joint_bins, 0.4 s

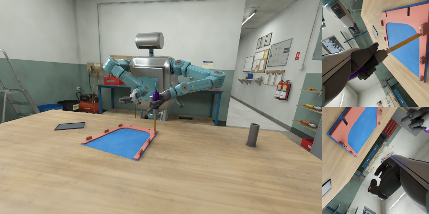R joints 102 -12 -127 108 22 -115 53, 483 -14 158, 69 -69 -19, 71 71 0, 5, tips 17 32 106, 18 62 108, 6 43 74. L joints 53 74 -63 118 52 -9 -60, 559 257 170, 93 0 -36, 2 100 5, 0, tips 66 -95 79, 21 -31 76, 5 -27 63. Torso joints 249. Base. Camera 1191 588 353, -89 -39 -24, -41 91 4

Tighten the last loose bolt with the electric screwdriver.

128 128 128 128 128 128 128 15 128 128 128 128 128 128 128 128 128 130 127 126 127 130 129 126 0 128 128 128 128 128 128 128 128 128 128 128 128 128
